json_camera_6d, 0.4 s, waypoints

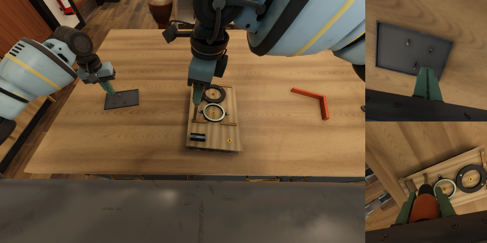R 45 -79 359, -2 50 86, 27 -83 49, 37. L -315 -132 561, 4 51 86, -98 19 -7, 2. Base. Camera 451, 0 -51 -86
{"right": {"position": [0.045, -0.079, 0.359], "rotation": [-0.963, -0.244, 0.114, 0.268, -0.830, 0.489], "gripper": 0.037}, "left": {"position": [-0.315, -0.132, 0.561], "rotation": [0.202, 0.836, -0.510, -0.979, 0.192, -0.074], "gripper": 0.002}, "base": [0.000, 0.000, 0.000]}

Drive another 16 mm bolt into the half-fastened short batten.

{"right": {"position": [0.046, -0.077, 0.364], "rotation": [-0.963, -0.244, 0.118, 0.270, -0.827, 0.494], "gripper": 0.000}, "left": {"position": [-0.223, -0.121, 0.541], "rotation": [0.506, 0.678, -0.533, -0.838, 0.532, -0.119], "gripper": 0.000}, "base": [0.000, 0.000, 0.000]}
